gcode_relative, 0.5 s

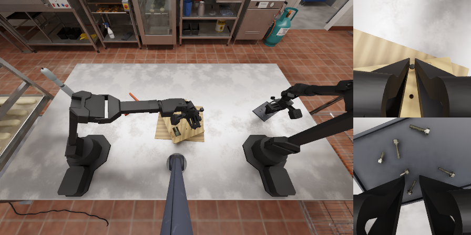R 310 -585 776, 0 0 -100, 29 -96 0, 18. L 227 -125 830, 11 -51 -85, -98 -21 0, 6. Head 0 60. Camera -93 0 1412, 50 0 -87, 0 -100 0

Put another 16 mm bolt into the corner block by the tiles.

T1 G91 G1 X0.1 Y0.8 Z-0.6 A-0.1 B0.0 C0.3 S2.6
T2 G91 G1 X0.1 Y-0.3 Z0.0 A-0.1 B0.0 C0.0 S0.0
